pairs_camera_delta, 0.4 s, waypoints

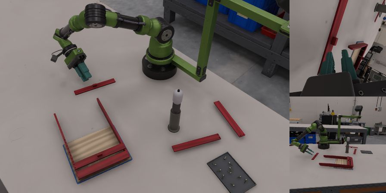R -260 -86 1266, 53 85 -4, 61 -41 -68, 18. Camera 910, 0 -68 -73

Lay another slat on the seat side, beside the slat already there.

position x=+8 y=+0 z=-5 rotation rx=-13.6 ry=-27.6 rz=-8.7 grip=+4
